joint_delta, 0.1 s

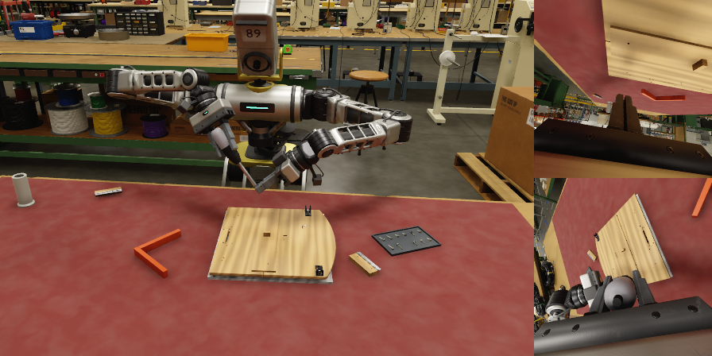R joints 115 38 -91 108 -83 60 -93, 472 -25 217, 42 49 -77, -9 -82 -57, 33. L joints 89 49 -87 101 -57 53 -48, 464 62 106, 5 -77 -64, 100 4 3, 2. Torso joints 237. Base. Camera 1515 219 628, -90 -12 -42, -13 99 0

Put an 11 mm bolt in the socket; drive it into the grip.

R489509507505498483456490 L530468490468495564515503 B500500500
